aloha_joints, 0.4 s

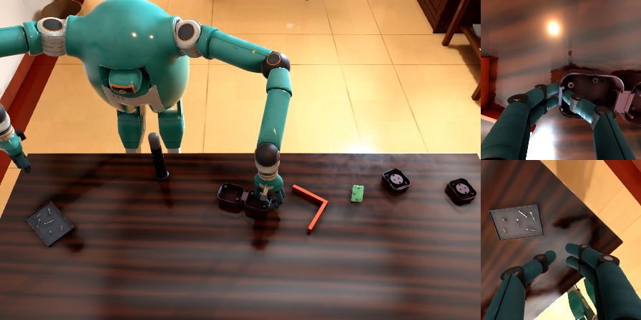R joints 107 85 -85 112 -80 79 7, 465 -291 913, 0 0 -100, -73 -68 0, 14, tips 0 -16 145, 12 15 146, -12 15 147. L joints 83 84 -80 79 -88 68 -92, 527 502 798, 5 10 -99, -30 -95 -11, 4, tips 0 11 146, 12 -10 147, -12 -10 147. Torso joints 422. Base. Camera 1280 390 1935, -64 1 -77, 1 100 1
[1.450, 1.469, -1.391, 1.382, -1.533, 1.181, -1.612, 0.03, 0.000, 0.011, 0.146, 0.012, -0.010, 0.147, -0.012, -0.010, 0.147, 1.864, 1.483, -1.488, 1.956, -1.401, 1.382, 0.121, 0.11, 0.000, -0.016, 0.145, 0.012, 0.015, 0.146, -0.012, 0.015, 0.147, 0.422, 0.000, 0.000, 0.000]

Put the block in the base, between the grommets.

[1.449, 1.469, -1.391, 1.381, -1.533, 1.180, -1.612, 0.09, 0.000, 0.014, 0.146, 0.012, -0.013, 0.147, -0.012, -0.013, 0.147, 1.865, 1.483, -1.488, 1.956, -1.401, 1.382, 0.120, 0.11, 0.000, -0.016, 0.145, 0.012, 0.015, 0.146, -0.012, 0.015, 0.147, 0.422, 0.000, 0.000, 0.000]
